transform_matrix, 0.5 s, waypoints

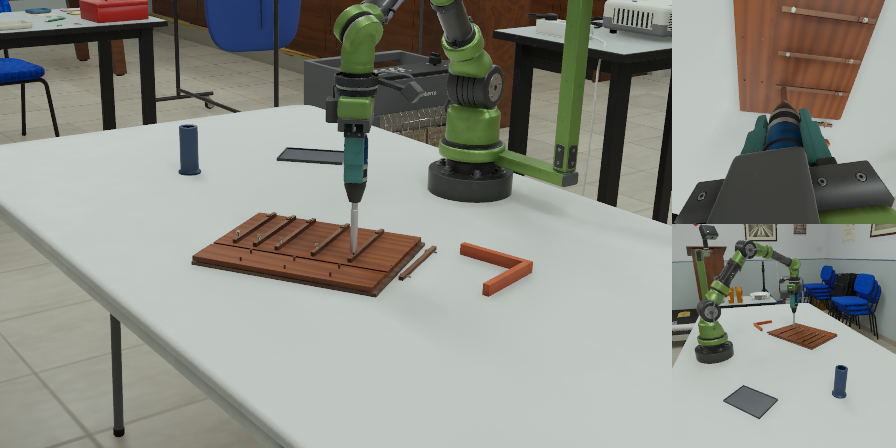R 449 210 163, 0 0 -100, -66 -75 0, 37. Camera 1341 1396 598, -55 -76 -33, -81 58 2
matrix: 0.753 -0.657 0.002 0.449 -0.657 -0.753 0.002 0.210 0.000 -0.002 -1.000 0.163; gripper: 0.037

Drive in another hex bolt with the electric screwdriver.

matrix: 0.824 -0.566 -0.005 0.448 -0.566 -0.824 0.005 0.210 -0.007 -0.001 -1.000 0.165; gripper: 0.000
